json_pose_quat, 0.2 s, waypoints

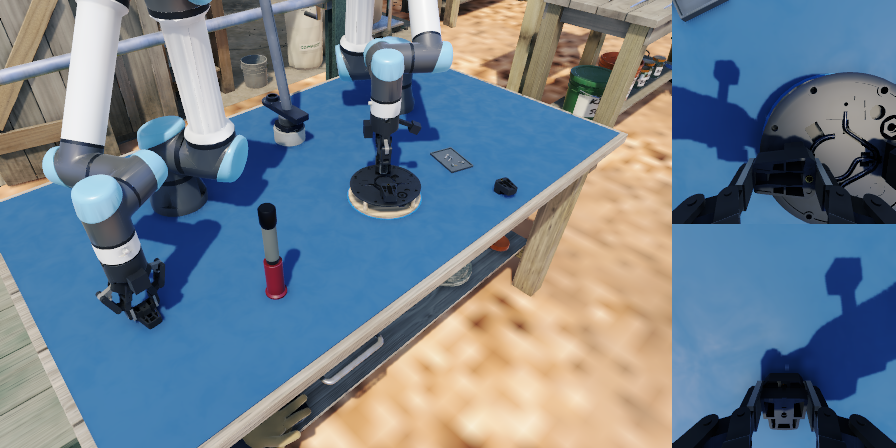R 372 -660 33, 0 1 -100, -9 100 0, 41. L 363 47 74, -2 4 -100, 79 -61 -4, 56. Camera 1108 -781 788, -57 50 -65, 66 75 0
{"right": {"position": [0.372, -0.660, 0.033], "rotation": [0.001, -0.045, 0.999, 0.002], "gripper": 0.041}, "left": {"position": [0.363, 0.047, 0.074], "rotation": [0.020, -0.898, -0.439, -0.001], "gripper": 0.056}}

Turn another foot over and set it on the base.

{"right": {"rotation": [0.002, -0.045, 0.999, 0.002], "gripper": 0.032}, "left": {"position": [0.363, 0.045, 0.072], "rotation": [0.004, -0.898, -0.439, 0.002], "gripper": 0.046}}
